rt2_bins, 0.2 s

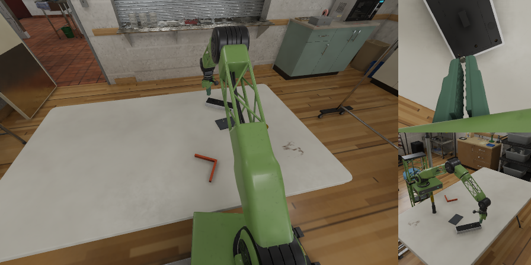R 1032 154 65, -4 -9 -99, -88 48 -1, 6. Base. Head 2 48. Camera 19 198 746, 67 2 -74, 3 -100 0

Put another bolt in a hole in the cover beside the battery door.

0 133 130 129 125 129 128 255 128 128 128 128 128
